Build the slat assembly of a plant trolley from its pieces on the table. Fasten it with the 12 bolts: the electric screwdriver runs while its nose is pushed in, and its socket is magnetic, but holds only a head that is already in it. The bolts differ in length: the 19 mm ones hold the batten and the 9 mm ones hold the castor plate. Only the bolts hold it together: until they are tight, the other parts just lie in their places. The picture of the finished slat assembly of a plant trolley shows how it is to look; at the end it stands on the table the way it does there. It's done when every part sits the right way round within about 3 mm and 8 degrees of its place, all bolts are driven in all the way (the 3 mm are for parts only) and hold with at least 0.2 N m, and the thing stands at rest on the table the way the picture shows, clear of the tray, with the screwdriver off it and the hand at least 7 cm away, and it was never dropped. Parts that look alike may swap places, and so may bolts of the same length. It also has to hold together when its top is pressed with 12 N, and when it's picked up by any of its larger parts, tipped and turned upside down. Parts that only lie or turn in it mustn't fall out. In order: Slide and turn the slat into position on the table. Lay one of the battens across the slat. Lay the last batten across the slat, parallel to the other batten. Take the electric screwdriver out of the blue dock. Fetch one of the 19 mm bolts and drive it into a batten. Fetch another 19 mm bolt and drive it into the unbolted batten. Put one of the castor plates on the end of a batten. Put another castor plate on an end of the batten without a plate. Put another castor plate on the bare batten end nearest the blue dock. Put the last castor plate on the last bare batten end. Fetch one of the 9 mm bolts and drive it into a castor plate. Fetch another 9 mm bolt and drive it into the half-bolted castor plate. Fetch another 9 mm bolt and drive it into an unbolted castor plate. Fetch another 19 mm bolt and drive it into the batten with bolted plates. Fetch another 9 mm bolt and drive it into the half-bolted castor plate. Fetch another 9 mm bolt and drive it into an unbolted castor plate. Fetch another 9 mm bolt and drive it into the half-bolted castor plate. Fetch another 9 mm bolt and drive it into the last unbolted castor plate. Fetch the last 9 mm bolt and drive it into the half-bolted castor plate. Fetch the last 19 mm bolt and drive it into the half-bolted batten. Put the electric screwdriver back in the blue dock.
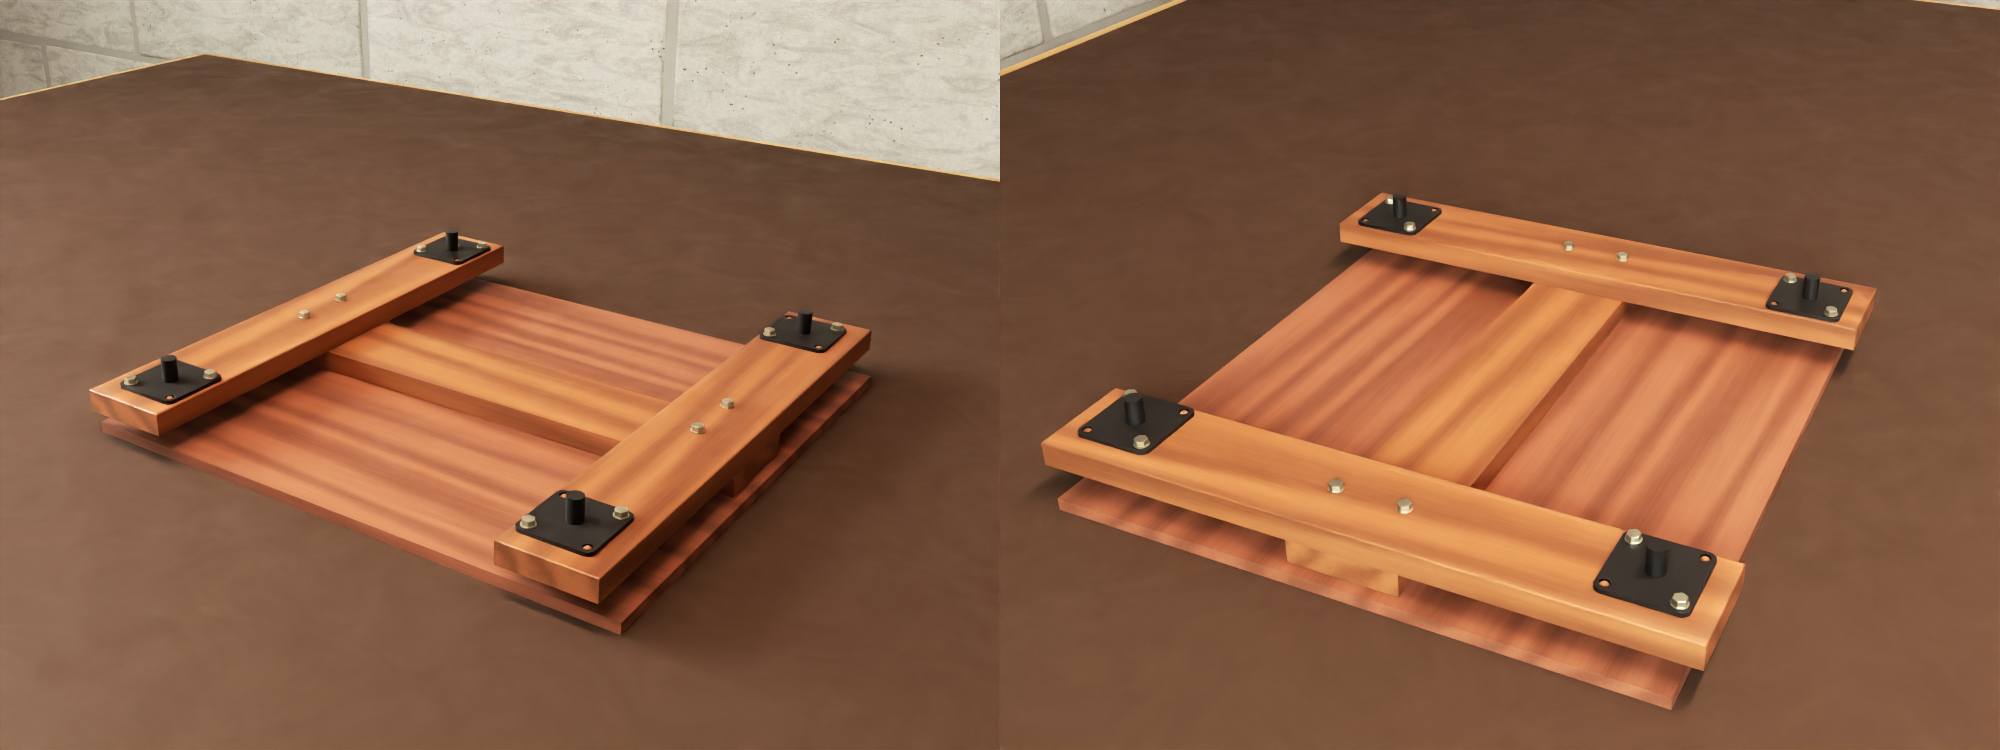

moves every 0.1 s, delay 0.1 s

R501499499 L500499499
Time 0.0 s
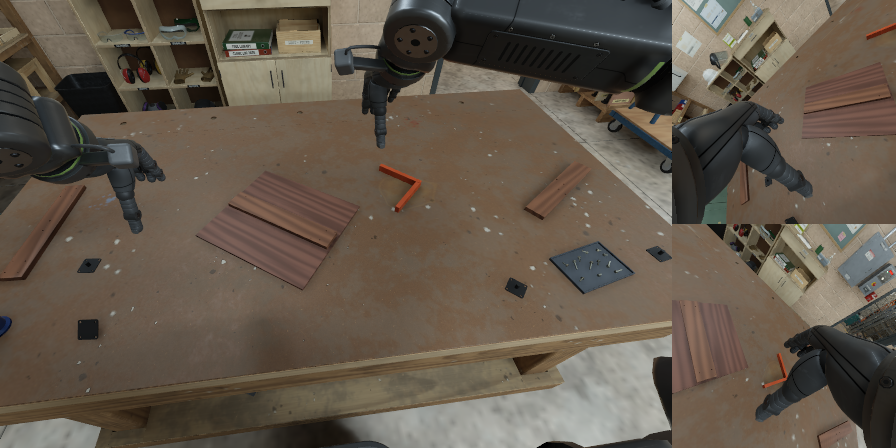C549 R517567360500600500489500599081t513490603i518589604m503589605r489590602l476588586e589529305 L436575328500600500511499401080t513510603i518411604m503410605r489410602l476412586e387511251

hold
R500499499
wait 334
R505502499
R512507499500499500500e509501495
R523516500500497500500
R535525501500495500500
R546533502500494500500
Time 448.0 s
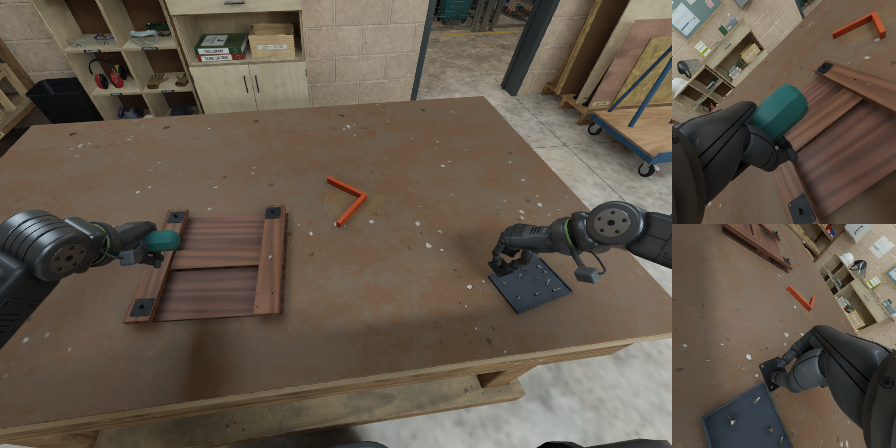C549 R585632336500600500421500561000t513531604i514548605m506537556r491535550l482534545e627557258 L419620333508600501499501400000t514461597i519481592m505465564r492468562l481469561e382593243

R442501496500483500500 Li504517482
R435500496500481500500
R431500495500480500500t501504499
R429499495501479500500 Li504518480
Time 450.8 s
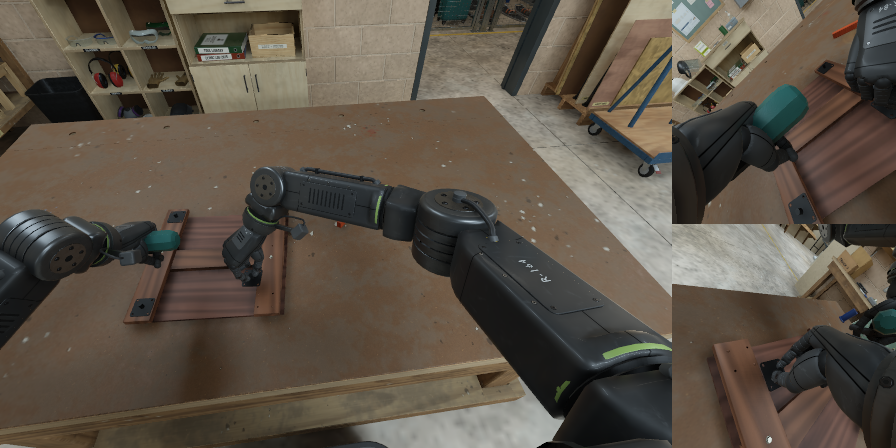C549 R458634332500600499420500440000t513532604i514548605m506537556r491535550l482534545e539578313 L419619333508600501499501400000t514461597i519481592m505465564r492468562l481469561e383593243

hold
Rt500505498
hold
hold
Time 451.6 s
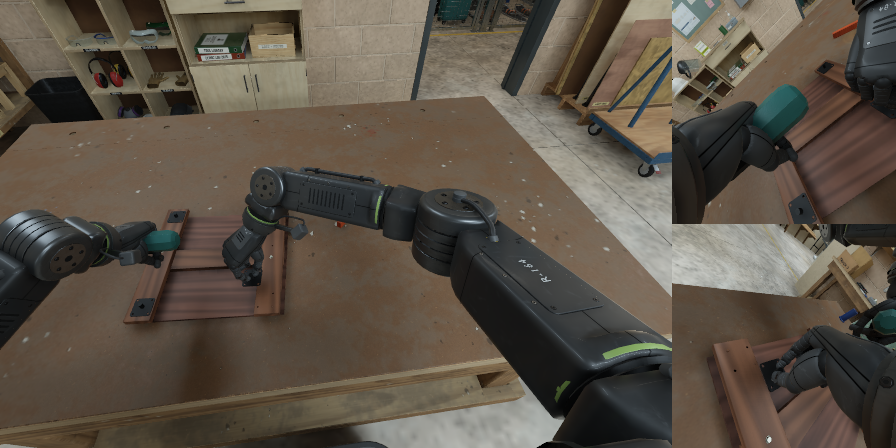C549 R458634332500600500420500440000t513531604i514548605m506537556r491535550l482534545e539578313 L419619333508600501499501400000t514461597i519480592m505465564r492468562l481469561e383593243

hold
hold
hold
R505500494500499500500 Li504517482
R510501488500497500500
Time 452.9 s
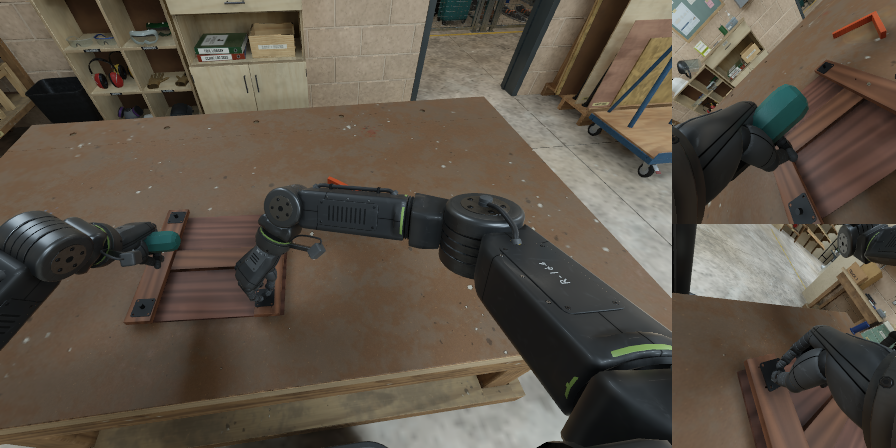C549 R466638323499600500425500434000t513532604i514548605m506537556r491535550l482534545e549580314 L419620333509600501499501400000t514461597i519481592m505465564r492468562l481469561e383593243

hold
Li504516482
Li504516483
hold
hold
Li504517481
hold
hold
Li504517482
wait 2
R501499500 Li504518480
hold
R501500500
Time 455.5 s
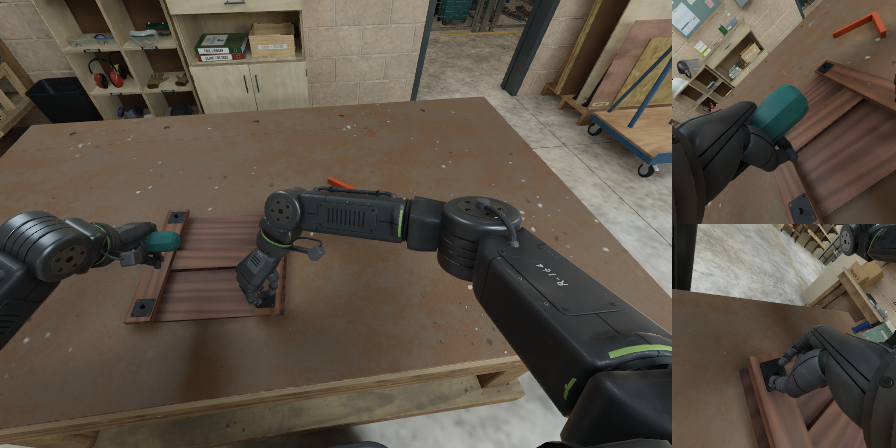C549 R466640323499600500425500434009t513524604i513554605m506536560r491535552l482532547e549581313 L419620333508600501499501400000t514461597i519481592m505465564r492468562l481469561e383593243

Rm500500502
R501497499m500500501l500500501
R501490500r500500502 Li504516482
R499482502 Li504516483
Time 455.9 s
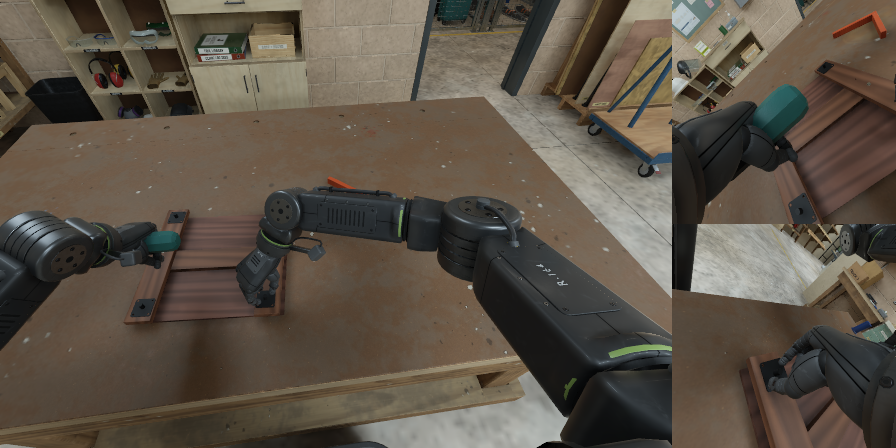C549 R466639323499600500425500434010t513523604i513555605m505536562r491535553l483532549e549581313 L419620333508600501499501400000t514461597i519481591m505465564r492468562l481469561e383593243

R491479511l500501501
R483481518r500499501
R481486521 Li504517481
R484490517l500500501
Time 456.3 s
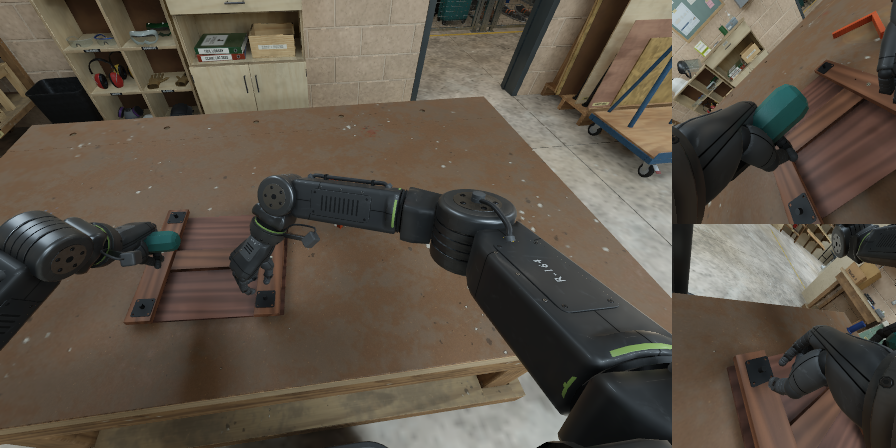C549 R462634327499600500425500433011t513523604i513556605m505536562r491534555l482533549e546579314 L419620333508600501499501400000t514461597i519480592m505465564r492468562l481469561e383593243

R491493511
Li504517482
R500498501
hold
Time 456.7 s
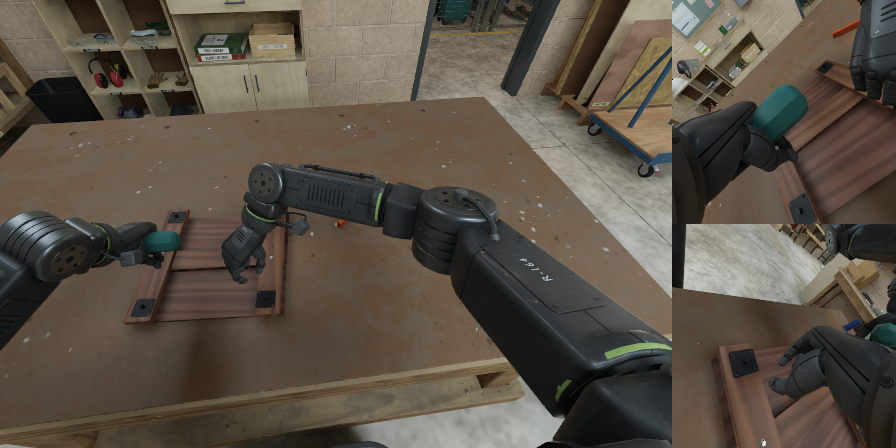C549 R459632331499600500425500434011t513523604i513556605m505536562r491534555l482533550e539577313 L420620333508600501499501400000t514461597i519480592m505465564r492468562l481469561e383593243

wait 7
Li504516483
hold
R505500496
R509502491
R515506485 Li504517481
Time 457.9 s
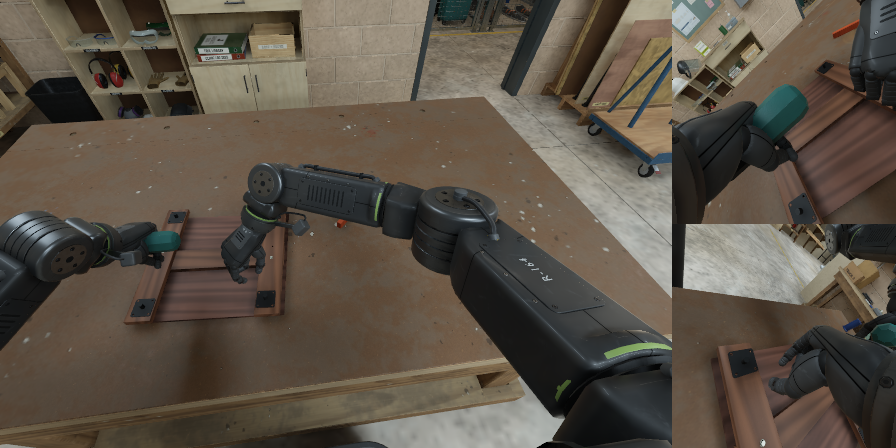C549 R459632331499600500425500434011t513523604i513556605m505536562r491534555l482533550e540577313 L419620333508600501499501400000t514461597i519480592m505465564r492468562l481469561e383593243

R519509481e523504502
R518511482499500500500 Li504517482
R514512486
R509513491
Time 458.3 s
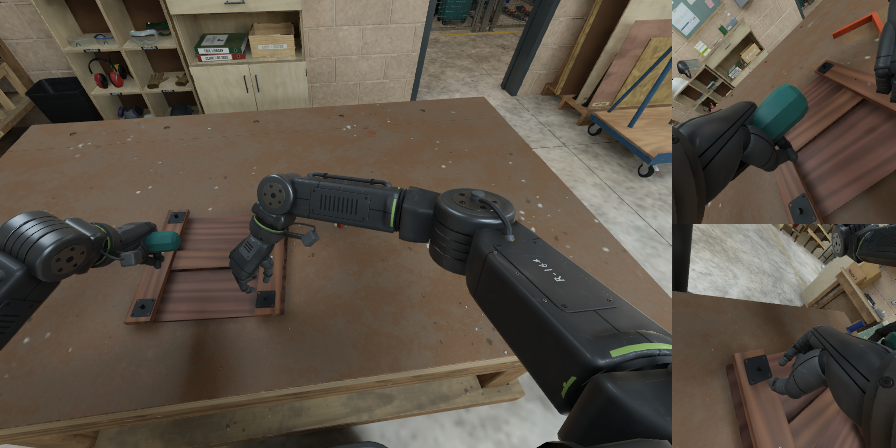C549 R464635326499600501425500434011t513523604i513556605m505536562r491534555l482533550e546579314 L419620333509600501499501400000t514461597i519481592m505465564r492468562l481469561e383593243

R505513494
R502510497
Li504517481
hold
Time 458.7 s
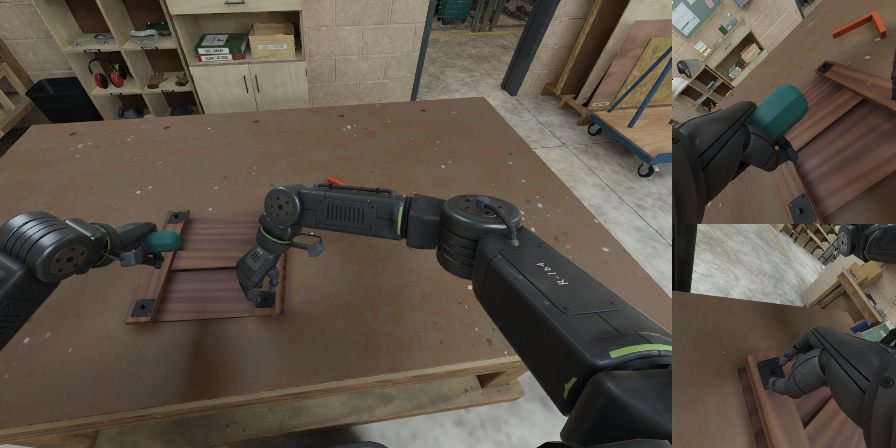C549 R466639324500600500425499434011t513523604i513556605m505536562r491534555l482533550e548581313 L419620333509600501499501400000t514461597i519480592m505465564r492468562l481469561e383593243

Li504517482
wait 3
Rt500504500i500496500
Li504517481
Rt499505500i500495500
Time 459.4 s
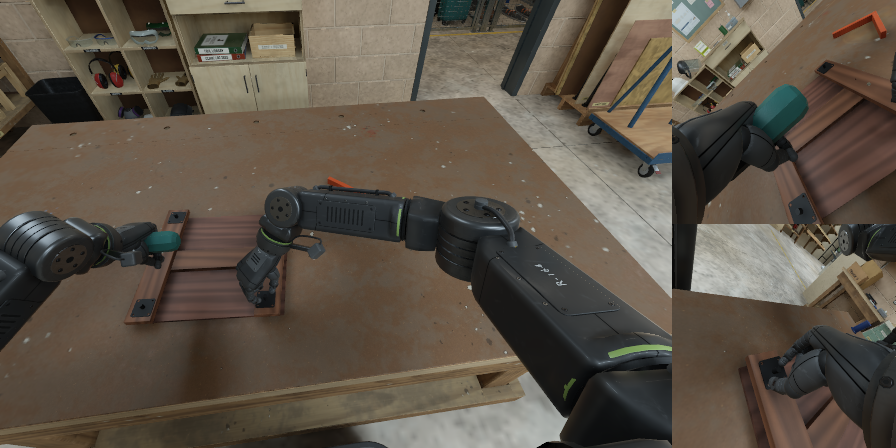C549 R466640324500600499425499434009t513524604i513554605m505536562r491534555l482533550e548581313 L419620333508600501499501400000t514461597i519481592m505465564r492468562l481469561e383593243

Rt500504500i501495500 Li504517482
Rt500504500i501495500
Rt500504500i501495500
Rt500504500i500495500 Li504518480
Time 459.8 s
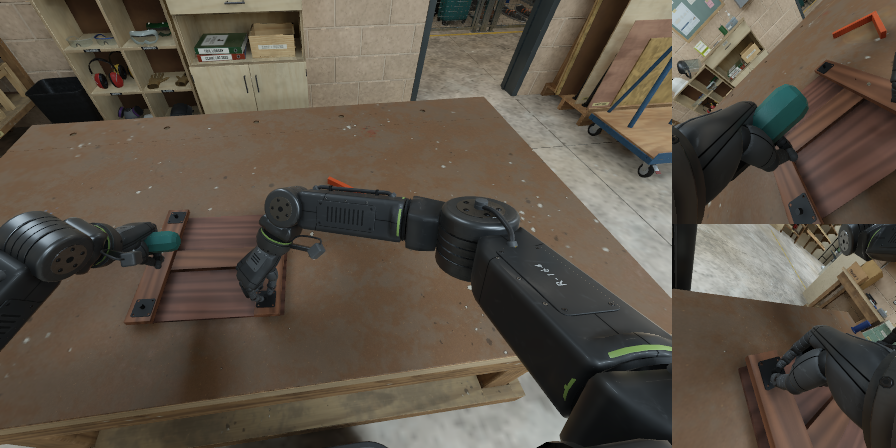C549 R466640324500600499425499434001t513529604i514549606m505536562r491534555l482533550e548581313 L419620333508600501499501400000t513461597i518480593m505465564r492468562l481469561e383593243

Ri500499500
Rt500504498i500495498r500500499l500500499 Li504517481
Rt500506498i501494497m500500498r500500497l500500498
Rt500507498i501492498m500500497
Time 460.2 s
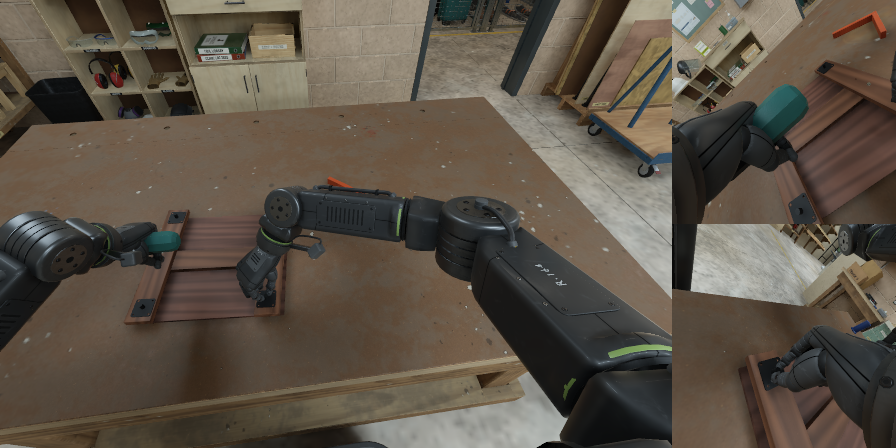C549 R466640324500600499425499434000t513531604i513547606m505536562r491534555l482533550e548581313 L419620333508600501499501400000t513461597i519481592m505465564r492468562l481469561e383593243

Rt501507498i501493498l501500498
Rm500500497r500500498l501500498 Li504516482
Rm500500497r500500498
Rl500500498 Li504516483
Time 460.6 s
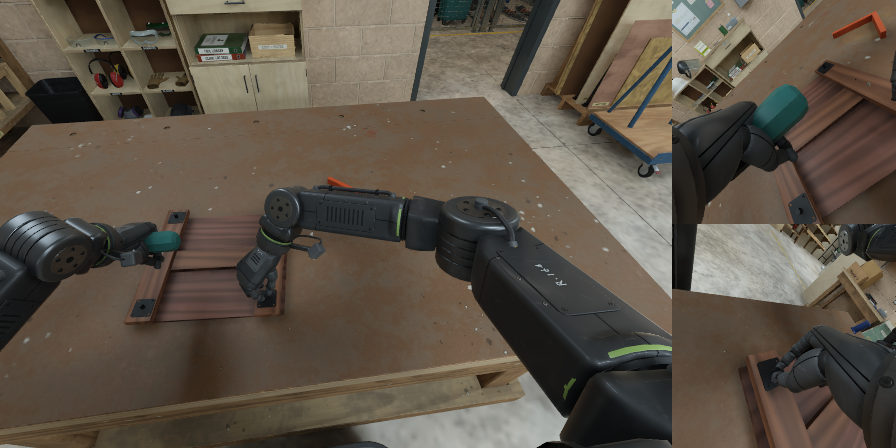C549 R466640324500600499425499434000t513531604i514546606m505537558r492534552l483533547e548581313 L419620333508600501499501400000t514461597i519481591m505465564r492468562l481469561e383593243

Rr500501498l500501499
Rm500501499l500501499
hold
R502499498l500501499 Li504517481
R501498497
R501497497 Li504517482
R501497497
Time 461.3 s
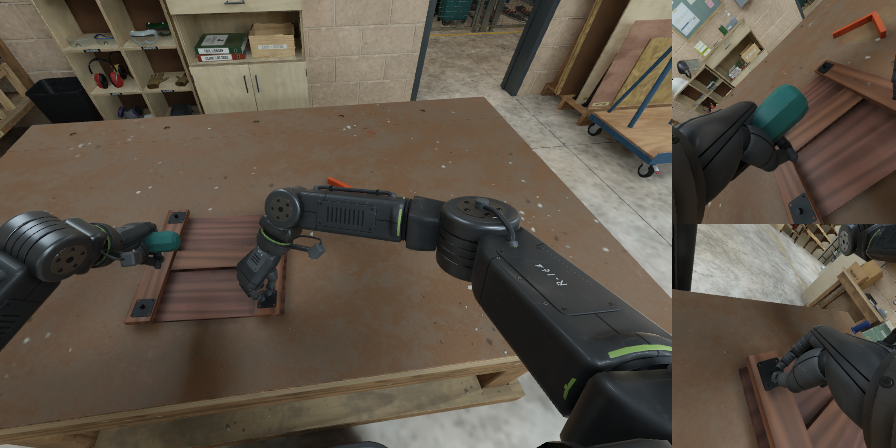C549 R466639324500600499425499434000t513531604i514546606m505537556r492535550l482534545e548581313 L419620333508600501499501400000t514461597i519481592m505465564r492468562l481469561e383593243

hold
hold
hold
Li504517481
hold
Li504517482
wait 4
Li504517481
hold
Li504517482
hold
hold
Li504518480
R499499499
R499500499501501500500 Li504517481
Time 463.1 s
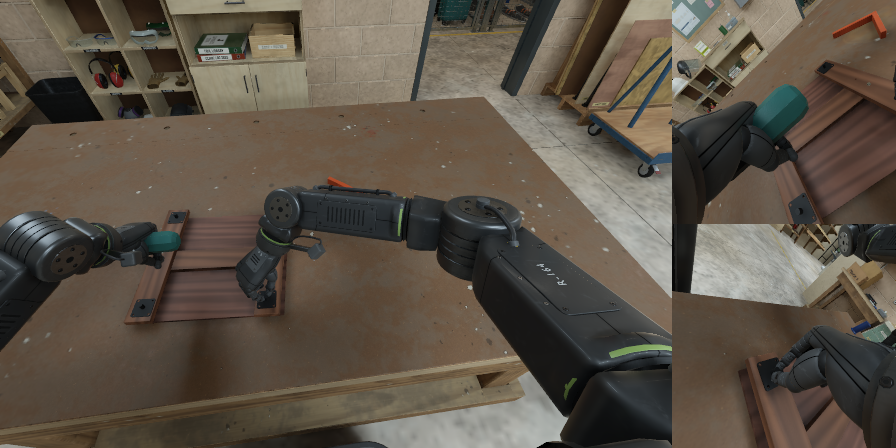C549 R466639323500600499425499434000t513531604i514546606m505537556r492535550l482534545e548581313 L419620333508600501499501400000t513461597i519480592m505465564r492468562l481469561e383593243

hold
hold
R501501499
Rt500503499i500497499 Li504516482
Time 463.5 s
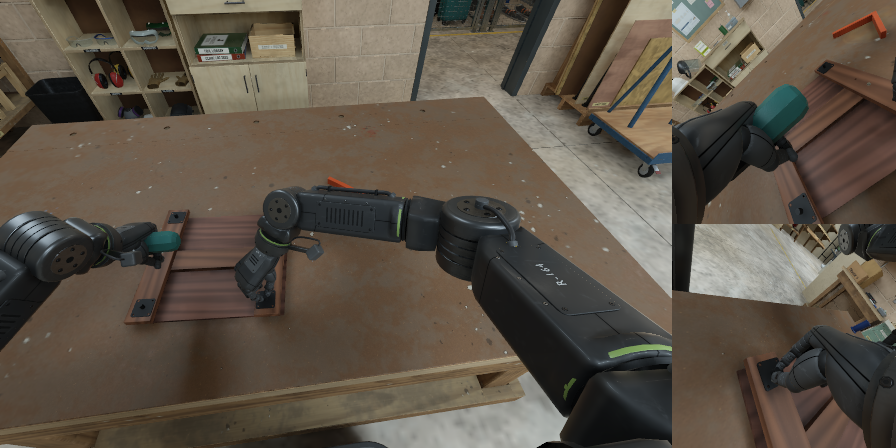C549 R465639323500600500425500434000t513531604i514546606m505537556r492535550l482534545e548581313 L419620333508600501499501400000t513461597i519481592m505465564r492468562l481469561e383593243

Rt500499500i500499500 Li504516483
Ri500501500
Rt500499500i500502500
Rt500498500i500502500 Li504517481
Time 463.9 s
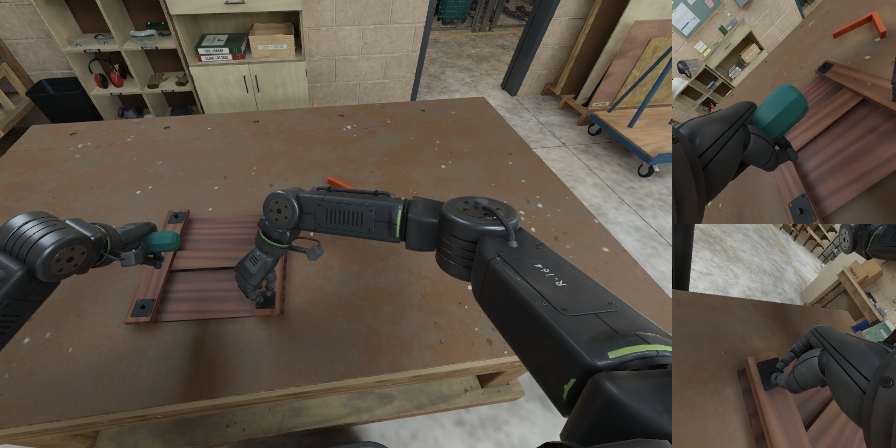C549 R465640323500600500425500434001t512529605i513547606m505537556r492535550l482534545e548581313 L419620333508600501499501400000t513461597i519480592m505465564r492468562l481469561e383593243

Rt500497500i499503500
Rt500494500i499508500m500500502r500500502l500500501
Rm500499504r500499504l500499503 Li503515485
Rm500500504r500499504l500499504 Li503515484
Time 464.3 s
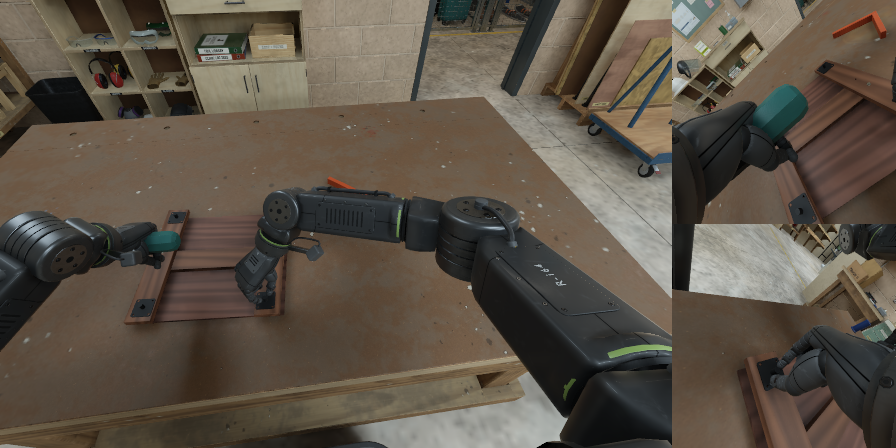C549 R465640323500600500425500434007t512525605i513552606m505537557r492535551l482534545e548581313 L419620333508600501499501400000t514460597i519481591m505465564r492468562l481469560e383593243

Ri500502500m500499503r500499503 Li504516483
Rm500500502r500500502l500499502 Li504518480
Li504517481
Rm500500502r500500501l500500501
Rl500500501
R501495499
R501488500 Li504516483
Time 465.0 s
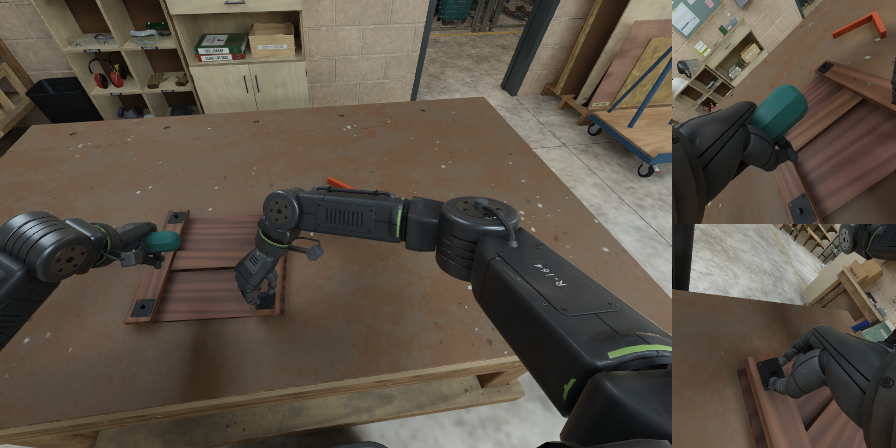C549 R465640323500600500425500434011t512523604i513556606m505537562r492534555l482533550e548581313 L419620333508600501499501400000t514460597i519481592m505465564r492468562l481469560e383593243

R496482505 Lt504487495
R488480513
R483483519 Li504517481
R483488519
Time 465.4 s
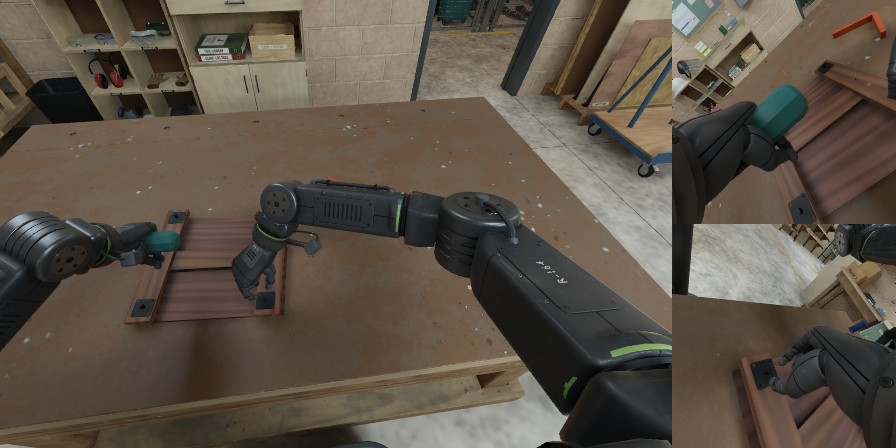C549 R464636325500600500425500434011t512523604i513556606m505537563r492534555l482533550e547580314 L419620333508600501499501400000t514461597i519481592m505465564r492468562l481469560e383593243

R488492514500500500500
hold
Li504516482
Li504516483
